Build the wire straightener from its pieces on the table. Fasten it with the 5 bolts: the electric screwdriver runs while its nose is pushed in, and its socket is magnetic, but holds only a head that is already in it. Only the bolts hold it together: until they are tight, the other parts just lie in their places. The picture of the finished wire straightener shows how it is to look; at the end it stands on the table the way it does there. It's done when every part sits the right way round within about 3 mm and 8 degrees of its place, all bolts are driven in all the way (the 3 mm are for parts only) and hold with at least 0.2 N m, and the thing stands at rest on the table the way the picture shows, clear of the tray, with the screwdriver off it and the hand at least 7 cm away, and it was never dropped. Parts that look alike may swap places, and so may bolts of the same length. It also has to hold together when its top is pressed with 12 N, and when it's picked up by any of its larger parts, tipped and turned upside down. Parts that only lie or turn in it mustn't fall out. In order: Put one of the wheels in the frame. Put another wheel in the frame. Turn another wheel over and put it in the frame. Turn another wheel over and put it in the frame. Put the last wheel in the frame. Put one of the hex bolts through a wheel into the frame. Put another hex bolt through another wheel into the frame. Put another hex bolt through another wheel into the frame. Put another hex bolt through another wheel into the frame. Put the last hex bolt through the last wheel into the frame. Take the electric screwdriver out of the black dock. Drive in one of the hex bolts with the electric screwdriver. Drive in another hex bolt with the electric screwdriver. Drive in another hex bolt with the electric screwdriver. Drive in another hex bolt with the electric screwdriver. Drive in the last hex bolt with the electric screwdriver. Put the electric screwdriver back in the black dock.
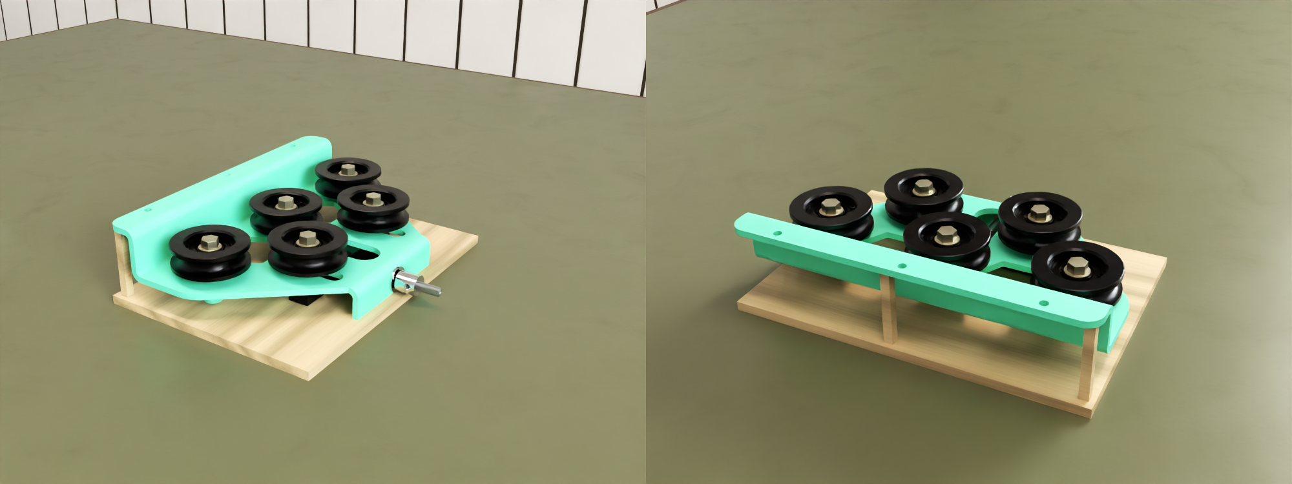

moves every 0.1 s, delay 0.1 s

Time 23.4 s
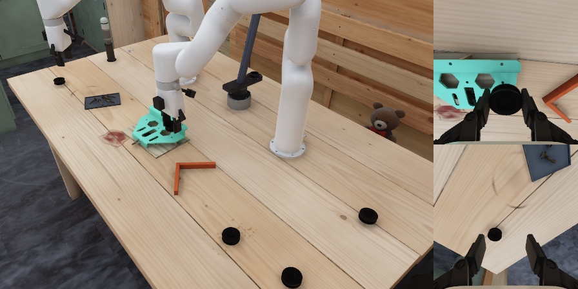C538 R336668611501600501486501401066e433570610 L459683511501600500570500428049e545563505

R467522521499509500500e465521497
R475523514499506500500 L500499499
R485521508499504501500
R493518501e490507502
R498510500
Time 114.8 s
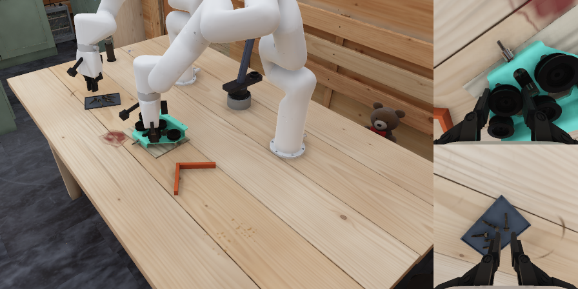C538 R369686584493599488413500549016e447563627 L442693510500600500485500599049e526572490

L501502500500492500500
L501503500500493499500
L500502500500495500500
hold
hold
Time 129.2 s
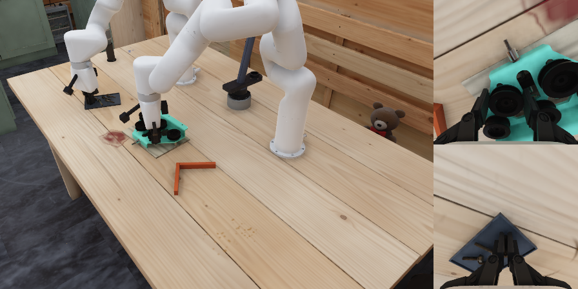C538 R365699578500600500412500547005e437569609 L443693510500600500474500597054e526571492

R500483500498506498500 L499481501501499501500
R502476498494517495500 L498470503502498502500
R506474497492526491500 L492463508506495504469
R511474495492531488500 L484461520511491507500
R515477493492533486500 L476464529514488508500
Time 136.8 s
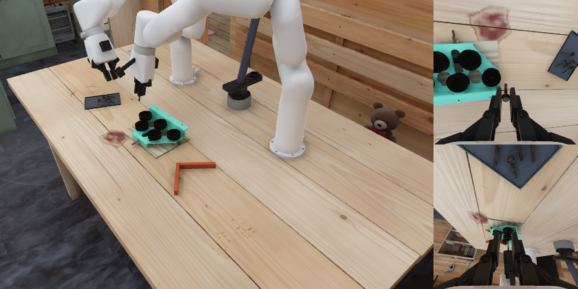C538 R393668574530588462563512577020e456562640 L428670546479598493433491574013e529569509

R484523533521482524500 L512520495
R485524531520483521500 L505515498497499499500
R489525525516486515500
R494525516511490510500 L500501501
R498521508
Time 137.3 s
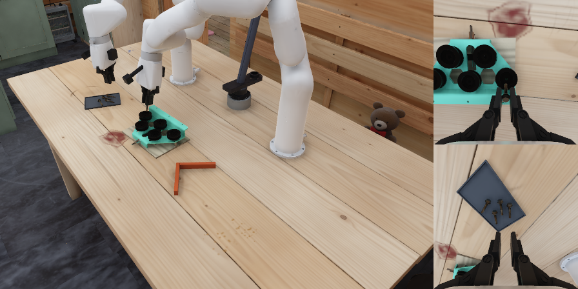C538 R386680589503600497536502593016e459562640 L433677544483597482431501572013e527570511

R500514503502499502500
R500507501
hold
hold
hold
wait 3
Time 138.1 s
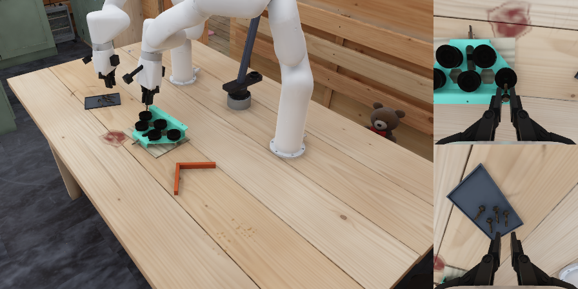C538 R386685590500600500534500594016e457562637 L433677544482597482431501572013e527570511

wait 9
L500501499
L498503498
L497506496
L496507496
L497507497
L498506498
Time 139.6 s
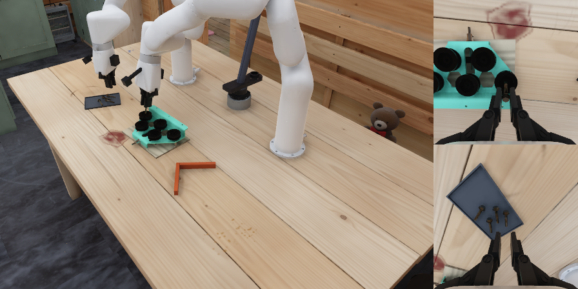C538 R386685590500600500534500594016e457562637 L432680543483597482431501572013e526571511

L499504499
hold
L500501500
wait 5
L500501500
hold
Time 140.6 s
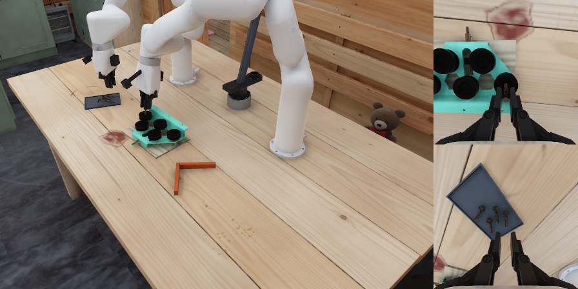C538 R386685590500600500534500594016e457562637 L431681542482597482431501572013e524572511

L500502500
hold
L501501501
hold
L501501501
L501501501
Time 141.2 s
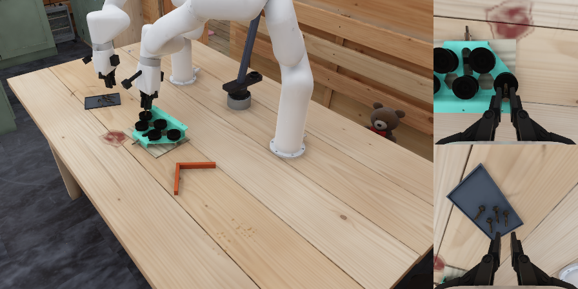C538 R386685590500600500534500594016e457562637 L431682543482597482431501572013e524572511

hold
L501501501500501500500
L500501500501501499500
L499500499504500496500
L497500498507500492500
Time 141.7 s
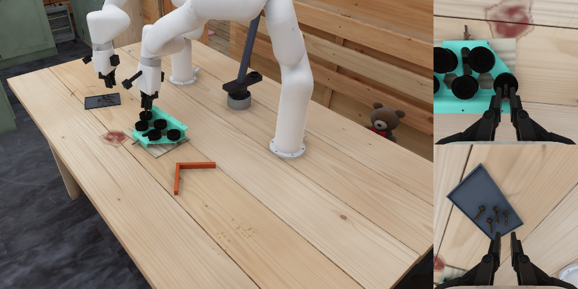C538 R386685590500600500534500594016e457562637 L432682543482597482431501573013e524572511

L496500496509500491500
L496500496509500491500
L496500496509500491500
L497501497508500492500
L498501498
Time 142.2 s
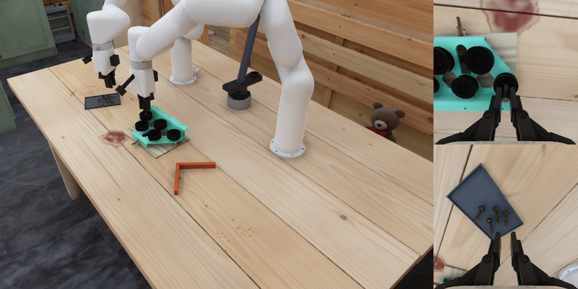C538 R386685590500600500534500594016e457562637 L430682541498600496432501573013e520574507

hold
hold
hold
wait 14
L500502500
L500505499
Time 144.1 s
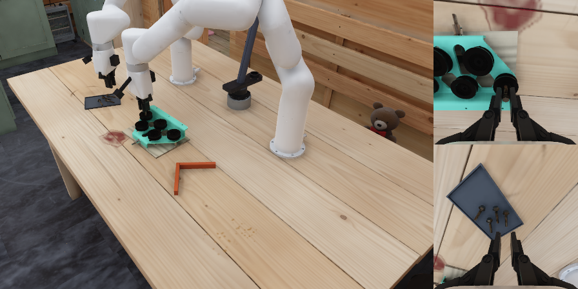C538 R386685590500600500534500594016e457562637 L430683541501600500431501573013e518575506

L500506498
L501505497
L501502497
L501501496
L501500497
